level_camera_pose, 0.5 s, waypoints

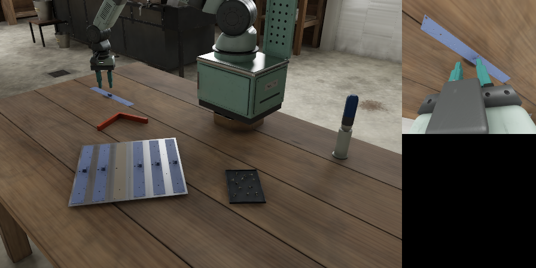R -414 558 1454, 0 100 0, 100 0 8, 34. Camera 609, 0 48 88, 100 0 0
R397640613500600500600500508034

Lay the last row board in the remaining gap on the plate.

R399640611500600500587500450034
